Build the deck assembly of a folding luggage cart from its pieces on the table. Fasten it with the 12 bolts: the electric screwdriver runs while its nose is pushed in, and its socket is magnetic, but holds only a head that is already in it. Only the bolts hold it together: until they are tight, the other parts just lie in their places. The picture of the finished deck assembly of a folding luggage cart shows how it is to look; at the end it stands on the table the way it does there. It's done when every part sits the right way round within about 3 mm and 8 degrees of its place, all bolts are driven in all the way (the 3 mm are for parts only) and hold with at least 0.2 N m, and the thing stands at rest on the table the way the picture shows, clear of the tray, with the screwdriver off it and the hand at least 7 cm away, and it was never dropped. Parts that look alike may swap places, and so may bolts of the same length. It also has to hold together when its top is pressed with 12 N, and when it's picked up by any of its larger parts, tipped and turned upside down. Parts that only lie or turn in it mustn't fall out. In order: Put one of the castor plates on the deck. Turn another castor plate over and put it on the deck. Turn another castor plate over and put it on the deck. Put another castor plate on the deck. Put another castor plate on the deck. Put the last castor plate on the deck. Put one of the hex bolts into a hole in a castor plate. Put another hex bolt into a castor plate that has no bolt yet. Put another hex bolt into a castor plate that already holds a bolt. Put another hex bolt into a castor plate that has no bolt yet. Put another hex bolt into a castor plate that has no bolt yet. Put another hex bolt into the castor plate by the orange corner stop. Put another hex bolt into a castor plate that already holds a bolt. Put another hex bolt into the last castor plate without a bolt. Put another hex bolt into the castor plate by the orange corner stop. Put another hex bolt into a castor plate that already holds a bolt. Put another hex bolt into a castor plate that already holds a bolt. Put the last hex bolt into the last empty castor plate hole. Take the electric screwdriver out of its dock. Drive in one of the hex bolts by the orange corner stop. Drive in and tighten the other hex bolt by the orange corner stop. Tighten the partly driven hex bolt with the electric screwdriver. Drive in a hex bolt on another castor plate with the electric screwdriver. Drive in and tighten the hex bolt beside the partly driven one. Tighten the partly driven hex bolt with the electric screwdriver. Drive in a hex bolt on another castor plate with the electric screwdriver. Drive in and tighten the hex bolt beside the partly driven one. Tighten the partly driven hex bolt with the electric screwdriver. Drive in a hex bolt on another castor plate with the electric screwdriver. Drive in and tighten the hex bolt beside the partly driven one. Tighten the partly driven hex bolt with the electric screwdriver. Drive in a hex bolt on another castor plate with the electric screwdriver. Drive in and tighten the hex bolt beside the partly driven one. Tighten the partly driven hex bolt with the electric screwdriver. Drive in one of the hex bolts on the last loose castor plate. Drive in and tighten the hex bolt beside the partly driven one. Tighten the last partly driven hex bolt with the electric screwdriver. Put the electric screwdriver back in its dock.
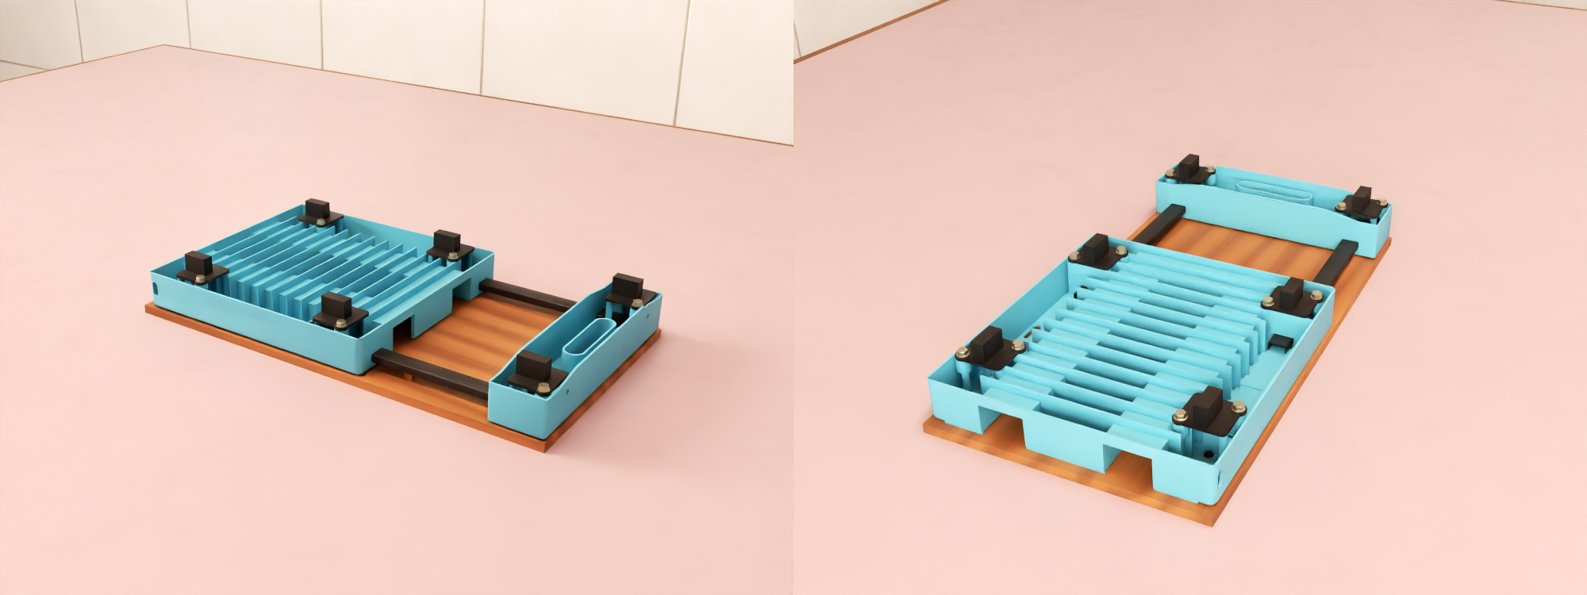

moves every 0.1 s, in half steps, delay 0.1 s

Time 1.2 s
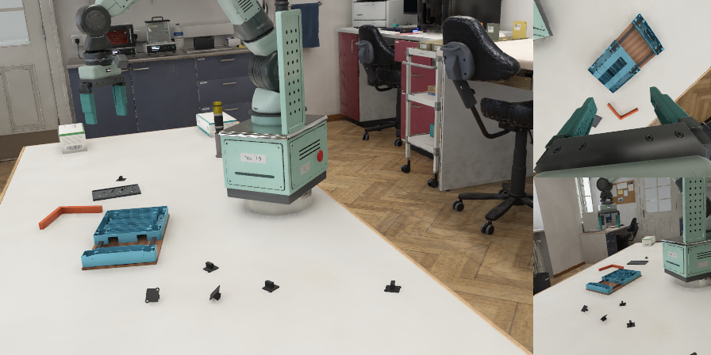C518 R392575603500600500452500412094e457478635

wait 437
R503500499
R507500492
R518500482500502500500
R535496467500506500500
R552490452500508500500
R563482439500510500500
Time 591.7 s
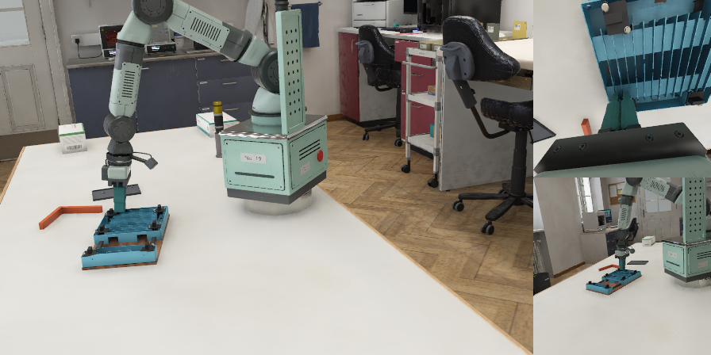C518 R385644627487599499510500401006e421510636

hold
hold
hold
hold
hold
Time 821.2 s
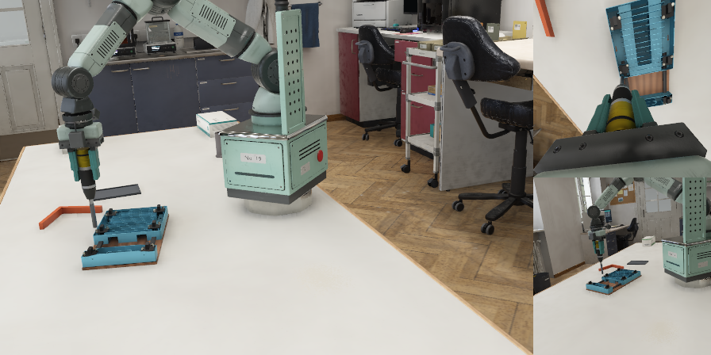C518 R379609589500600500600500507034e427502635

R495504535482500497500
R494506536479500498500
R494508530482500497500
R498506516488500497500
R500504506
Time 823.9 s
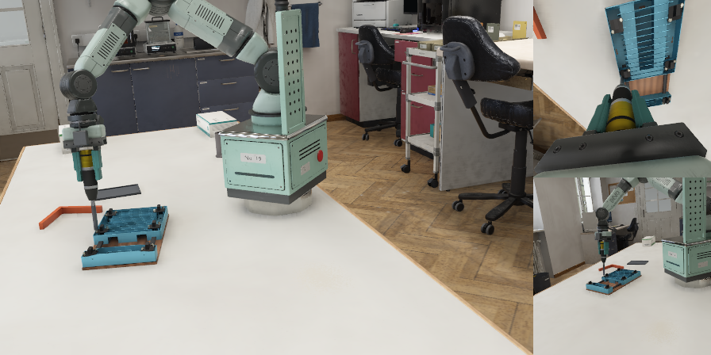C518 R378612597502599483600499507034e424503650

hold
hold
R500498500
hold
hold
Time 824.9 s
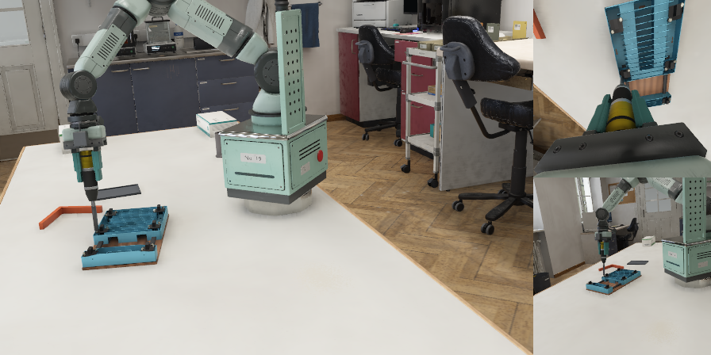C518 R378612597503599483600498507034e423503650

R501498496
R501498492504500501500
R502498486508500501500
R503500482512500503500
R504500480514500502500
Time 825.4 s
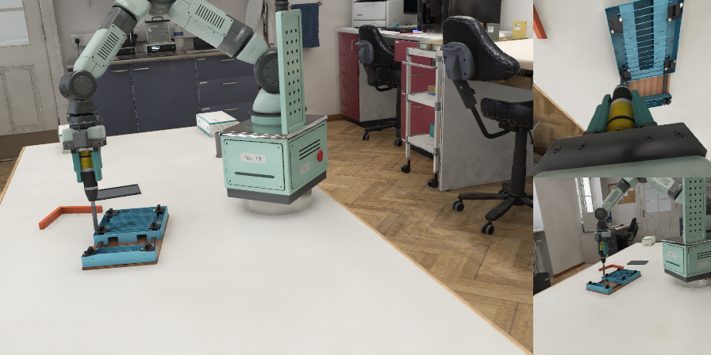C518 R378612596502599487600499507034e424503646

R504502480514500502500
R502502484512500503500
R502504490508500501500
R501506496
R500508500
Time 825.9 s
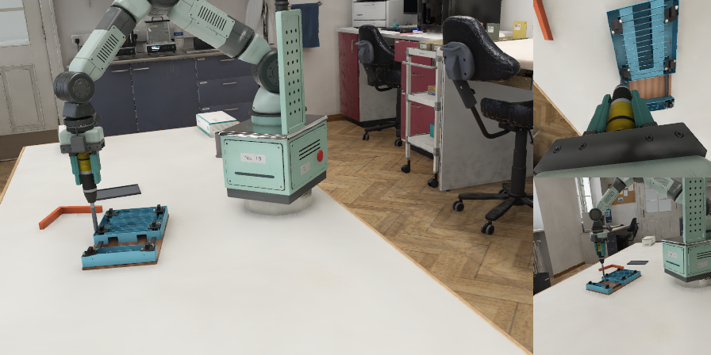C518 R379612592500600500600500507034e426504636

R500508500
hold
hold
R502506501
hold
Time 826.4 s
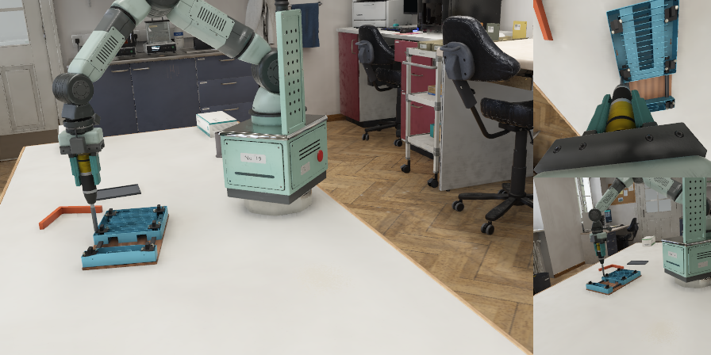C518 R379613591500600501600500507034e425504635

hold
hold
hold
hold
R500508500
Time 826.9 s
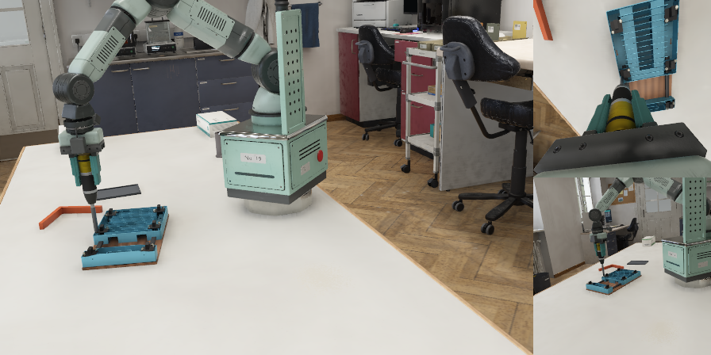C518 R379613592500600501600500507034e425504635

hold
hold
hold
hold
hold
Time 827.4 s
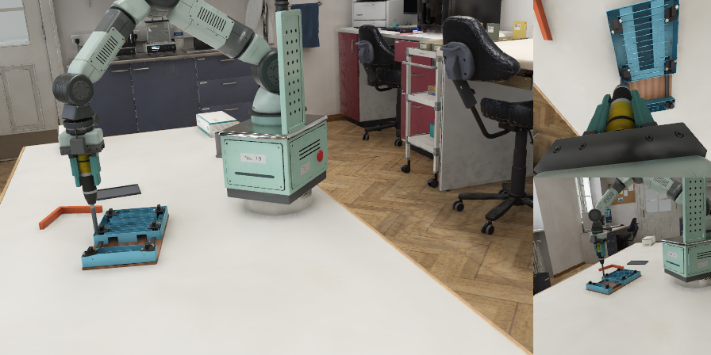C518 R379613591500600501600500507034e425504635

hold
hold
R502506501
hold
hold
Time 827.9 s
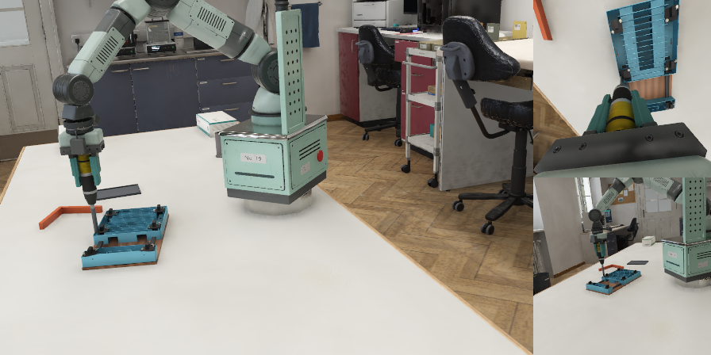C518 R379613591500600501600500507034e425504635

R500506500
hold
hold
R502506501
hold
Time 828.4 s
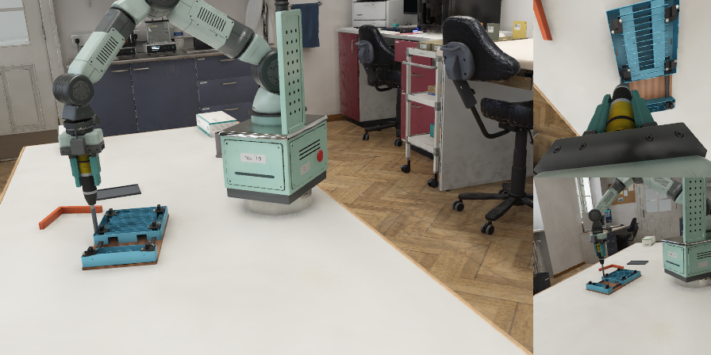C518 R379613591500600501600500507034e425504635

hold
R500506500
hold
hold
R502506501
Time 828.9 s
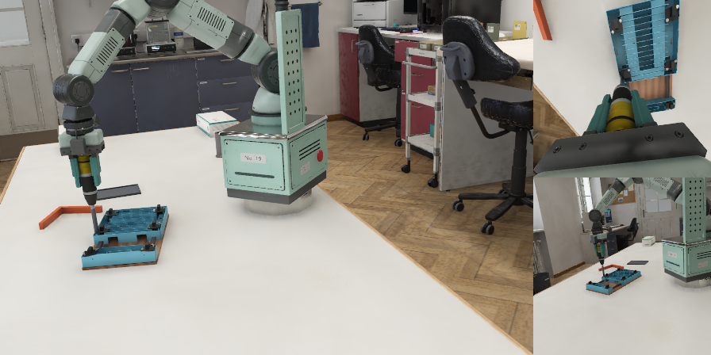C518 R379613591500600501600500507034e425505635

hold
R499506502
hold
hold
hold
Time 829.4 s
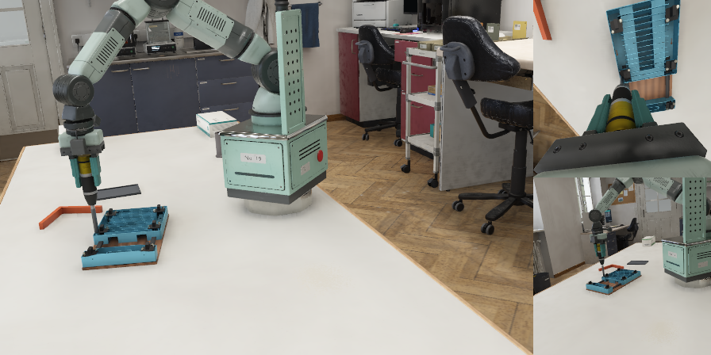C518 R379614592500600500600500507034e425505636

R502508501
hold
hold
R500506500
hold
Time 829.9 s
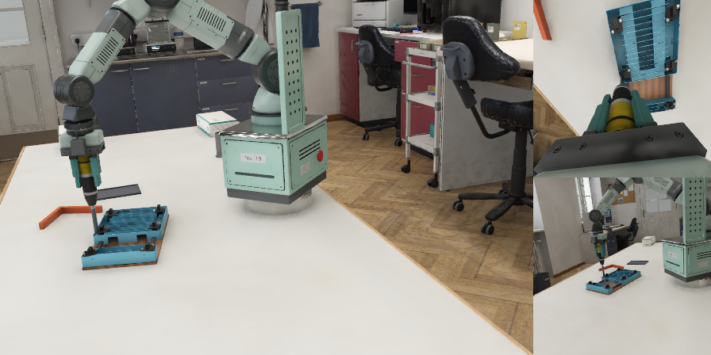C518 R379614592500600501600500507034e425505635

hold
hold
R502504501
R502502501
R500500500
